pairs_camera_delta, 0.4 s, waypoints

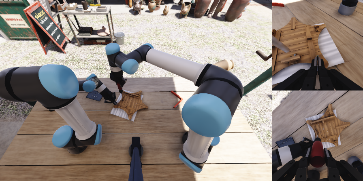R -122 -51 770, 0 59 81, 82 46 -33, 34. L -187 105 919, 59 74 33, -57 67 -48, 2. Camera 855, 0 -59 -81

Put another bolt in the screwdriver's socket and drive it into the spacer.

R: position x=-32 y=-41 z=-53 rotation rx=-0.1 ry=+0.1 rz=-0.1 grip=-34 | L: position x=-7 y=-29 z=-6 rotation rx=-8.0 ry=+9.0 rz=-6.1 grip=-2
